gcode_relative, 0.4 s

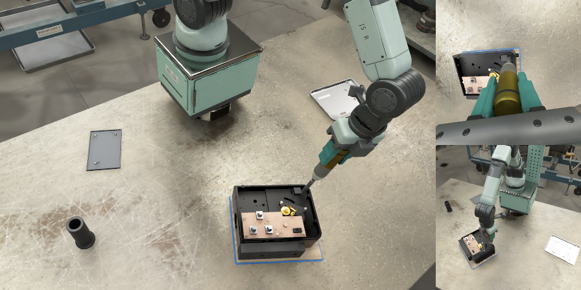R 489 12 235, -13 -6 -99, 43 90 -11, 33. Camera 662 -489 829, -46 40 -80, 57 82 8

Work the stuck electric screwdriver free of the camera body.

G91 G1 X1.7 Y-0.1 Z1.0 A-0.2 B0.6 C0.4 S0.0
